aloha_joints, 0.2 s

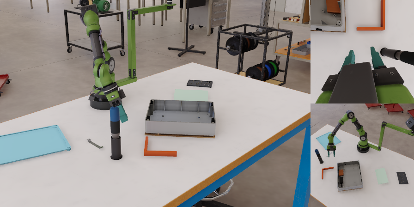R joints 65 22 30 115 12 39 -118, 377 -197 109, 42 16 -89, 75 -62 24, 50. Camera 1523 -1155 803, -65 65 -39, 71 71 0
[1.132, 0.376, 0.525, 2.010, 0.208, 0.684, -2.065, 0.53]

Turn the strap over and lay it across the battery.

[1.136, 0.339, 0.350, 2.069, 0.535, 0.694, -2.222, 0.46]
